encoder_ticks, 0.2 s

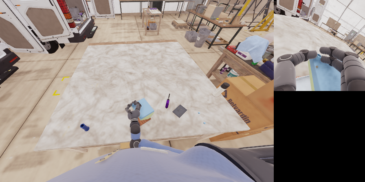R joints 2 22 -70 119 71 -22 61, 581 2 213, 98 4 -19, 12 -91 40, 6, tips 0 -17 159, 15 9 158, -15 14 160. Torso joints 911. Base. Head -4 51. Camera 129 -10 961, 62 -4 -78, -7 -100 0
2066,2297,1249,3400,2857,1795,2738,6,0,-17,159,15,9,158,-15,14,160,911,0,0,2048,2005,2632

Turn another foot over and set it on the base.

2049,2292,1271,3399,2834,1804,2739,0,0,-13,157,15,10,158,-15,7,156,911,0,0,2048,2006,2632
